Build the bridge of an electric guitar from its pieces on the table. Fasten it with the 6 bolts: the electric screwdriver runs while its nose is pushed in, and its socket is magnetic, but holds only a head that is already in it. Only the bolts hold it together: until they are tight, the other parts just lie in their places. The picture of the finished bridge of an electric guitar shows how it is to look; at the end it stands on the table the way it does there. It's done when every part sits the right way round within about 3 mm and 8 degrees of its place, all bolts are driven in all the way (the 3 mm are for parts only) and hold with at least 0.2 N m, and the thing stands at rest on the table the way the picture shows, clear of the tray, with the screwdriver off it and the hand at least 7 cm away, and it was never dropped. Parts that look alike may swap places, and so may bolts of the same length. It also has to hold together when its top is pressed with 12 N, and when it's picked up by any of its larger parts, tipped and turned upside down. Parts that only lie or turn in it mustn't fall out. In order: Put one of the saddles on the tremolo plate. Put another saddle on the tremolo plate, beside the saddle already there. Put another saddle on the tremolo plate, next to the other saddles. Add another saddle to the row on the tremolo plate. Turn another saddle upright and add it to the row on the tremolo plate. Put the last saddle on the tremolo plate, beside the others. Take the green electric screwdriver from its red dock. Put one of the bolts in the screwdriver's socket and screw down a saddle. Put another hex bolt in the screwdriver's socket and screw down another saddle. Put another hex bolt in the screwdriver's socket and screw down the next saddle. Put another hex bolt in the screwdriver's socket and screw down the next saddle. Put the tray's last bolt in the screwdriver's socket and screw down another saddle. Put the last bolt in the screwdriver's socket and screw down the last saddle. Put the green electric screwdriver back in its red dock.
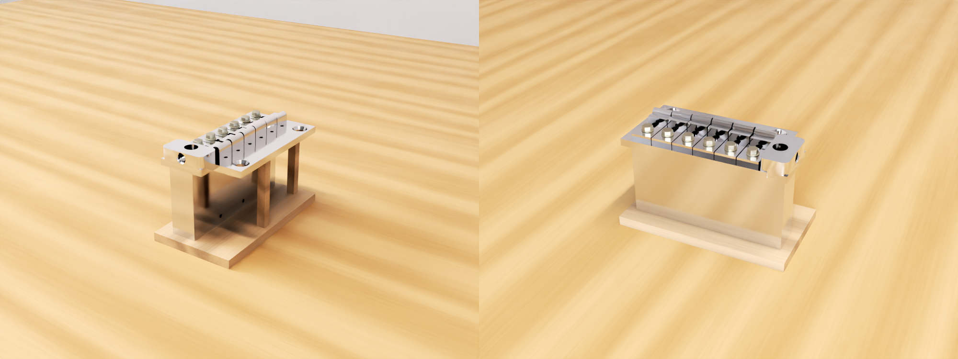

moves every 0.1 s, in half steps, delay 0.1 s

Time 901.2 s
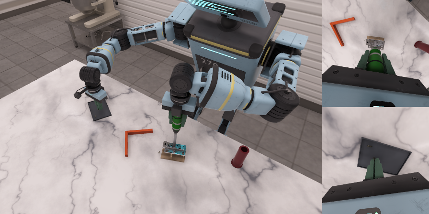C545 R424693437501600499420502560002e449633510 L518649374499600501595501470035e593610364

R538490479490560488500 L495460512
R539490478490564485500 L487456529e483466514
R542494478492566481500 L477464545e475458523
R541490477491566479500 L465464558
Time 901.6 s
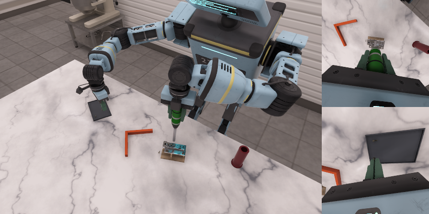C545 R432691432507599490452513587002e449633512 L517642377500600501595501470035e591604366

R538488474492566478500 L465468555
R539496478495564475500 L475486542
R538488474495564475500 L483486524
R537490475497564474500
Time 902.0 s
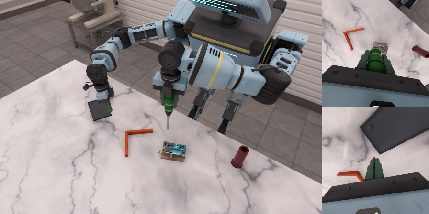C545 R440688427516596478502521598002e450633514 L510636388500600501595500470035e584598372

R535490476497564471500
R535490479499562470500
R535492479500560466500
R535492479502560465500
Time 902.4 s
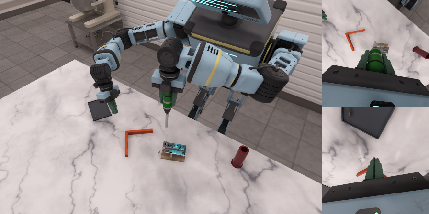C545 R448686422522592468550518585002e450635516 L509636389500600501595501470035e583598373

R533490478502560465500
R533490478504558463500
R533492480505558462500e498504507
R533492480505556459500 Le501496502
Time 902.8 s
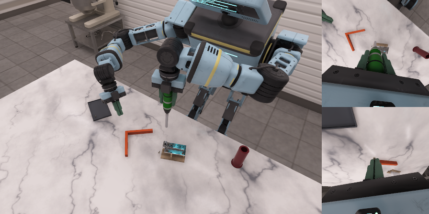C545 R455684417529586458584498554002e451637517 L509636389500600501595501470035e583598373

R530492483507554458500e499506508
R529492484507554455500
R530494483509552454500
R532496482510550453500
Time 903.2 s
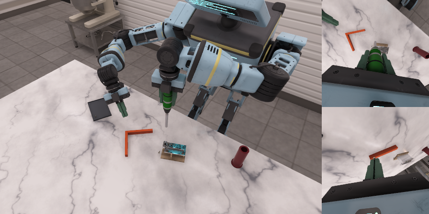C545 R461682414535579450594472520002e451638518 L509636389500600501595501470035e583597373

R532492482510548453500
R533494483512548451500
R534496485513546450500
R533496483514544447500
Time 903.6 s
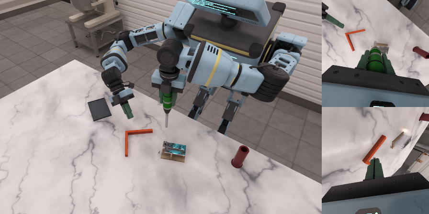C545 R469681409541569440575437479002e452640519 L509636389500600501595501470035e583597373

R534496485514542447500e503504503
R537494488515540446500
R536496491517538445500
R538498489515536443500
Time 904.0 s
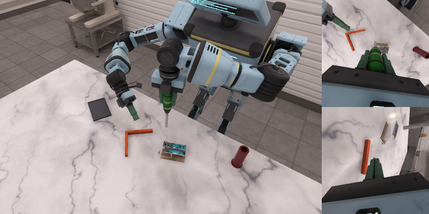C545 R476680406546558433534419453002e452642520 L509636389500600501595501470035e583597373

R538498487515536443500
R537500485518534444500
R537500485519530441500
R538498487520528439500
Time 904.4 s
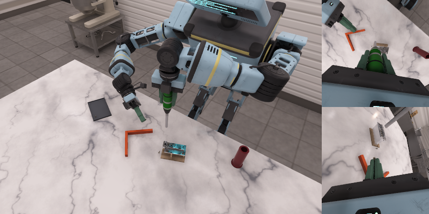C545 R484680403550547427485422440002e453645520 L509636389500600501595500470035e583597373

R541496487520526439500e503510495
R544496487520526439500
R543496486520524439500
R544496484519520438500
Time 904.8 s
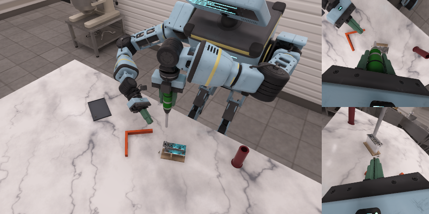C545 R493680400553534422441449437002e454648519 L509636389500600501595500470035e583597373

R543494483520516442500
R542492481516514450500
R541490477512510464500
R537492475508506478500
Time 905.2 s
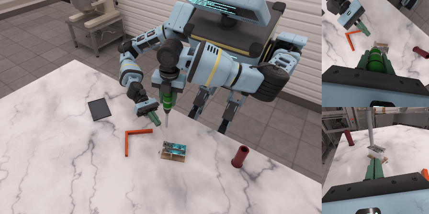C545 R502678397555523419419488442002e456653515 L509636389500600501595500470035e583597373

R528492474504502489500
R522494479
R513498487
R506498495
